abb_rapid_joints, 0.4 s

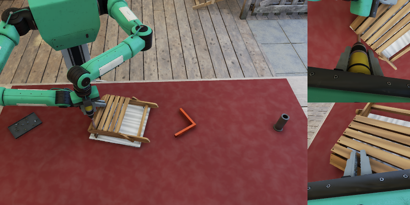R joints 69 39 -90 108 -81 32 -36, 520 21 95, 2 82 -57, 100 -3 0, 8. L joints 92 6 -86 72 -89 95 -116, 642 -58 224, 0 0 -100, 3 100 0, 34. Torso joints 585. Base. Camera 1401 -94 1136, -58 27 -77, 41 91 1
T_ROB_R: MoveAbsJ [69.1,39.2,-90.0,108.4,-81.0,31.9,-35.8], vmax, fine, tool0;
T_ROB_R: g_MoveTo 8.1;
T_ROB_L: MoveAbsJ [92.4,5.9,-85.8,71.8,-89.2,94.9,-115.8], vmax, fine, tool0;
T_ROB_L: g_MoveTo 34.1;
Set_torso [584.9];
Set_base [0.0,0.0,0.0];

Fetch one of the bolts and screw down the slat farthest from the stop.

T_ROB_R: MoveAbsJ [68.9,39.0,-90.3,108.0,-81.2,32.0,-35.8], vmax, fine, tool0;
T_ROB_R: g_MoveTo 9.1;
T_ROB_L: MoveAbsJ [92.3,5.8,-85.8,71.5,-89.2,94.8,-115.9], vmax, fine, tool0;
T_ROB_L: g_MoveTo 0.3;
Set_base [-0.1,-0.1,0.0];
